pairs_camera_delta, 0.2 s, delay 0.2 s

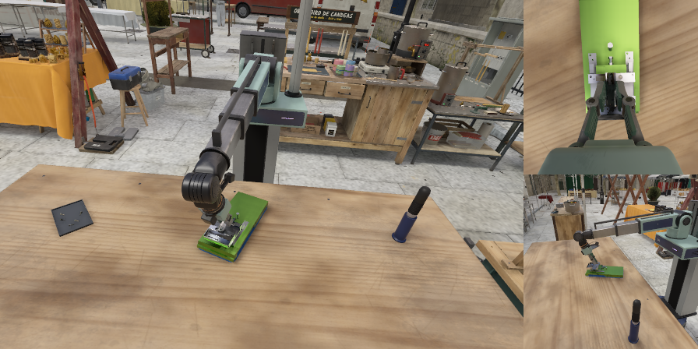R -115 141 820, 12 48 87, 92 28 -28, 17. Base. Camera 686, 8 -82 -57

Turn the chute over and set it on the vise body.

position x=+1 y=+11 z=+6 rotation rx=-0.6 ry=-0.3 rz=+0.3 grip=-16
